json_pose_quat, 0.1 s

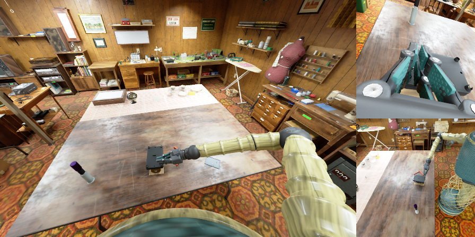R 571 85 936, 3 94 -35, 100 -2 1, 6. Camera 136 -7 1645, 77 -4 -63, -6 -100 0
{"arm": {"position": [0.571, 0.085, 0.936], "rotation": [0.394, -0.586, -0.577, -0.410], "gripper": 0.006}}

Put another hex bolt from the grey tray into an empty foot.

{"arm": {"position": [0.571, 0.080, 0.933], "rotation": [0.430, -0.553, -0.548, -0.458], "gripper": 0.000}}
